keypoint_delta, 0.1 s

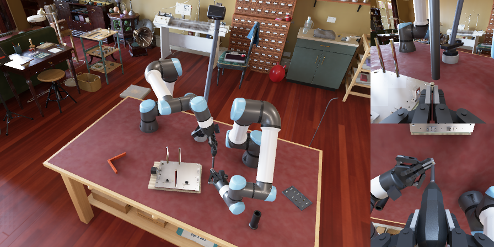R 176 920 1012, 36 93 -4, 9 1 100, 32. L 186 1127 992, -34 12 93, 94 0 35, 2. Camera 1252, 1 61 79, 100 -2 0

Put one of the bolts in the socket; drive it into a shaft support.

R500499500501500510499500490 L503496499496501498505501501
